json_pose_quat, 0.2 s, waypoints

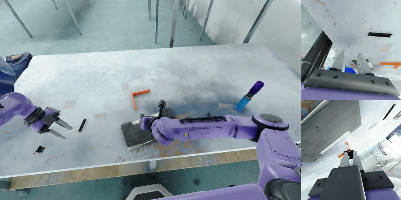R 456 -18 127, 68 35 -65, -7 91 42, 16. L 438 343 108, -24 -52 -82, 92 -39 -3, 40. Base. Camera 125 -10 683, 61 -8 -78, -14 -99 0
{"right": {"position": [0.456, -0.018, 0.127], "rotation": [0.362, 0.047, 0.907, 0.211], "gripper": 0.016}, "left": {"position": [0.438, 0.343, 0.108], "rotation": [0.153, 0.792, 0.532, -0.257], "gripper": 0.040}, "base": [0.000, 0.000, 0.000]}

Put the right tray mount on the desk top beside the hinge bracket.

{"right": {"position": [0.467, -0.056, 0.121], "rotation": [0.277, 0.210, 0.924, 0.159], "gripper": 0.000}, "left": {"position": [0.430, 0.410, 0.094], "rotation": [0.090, 0.802, 0.568, -0.159]}}
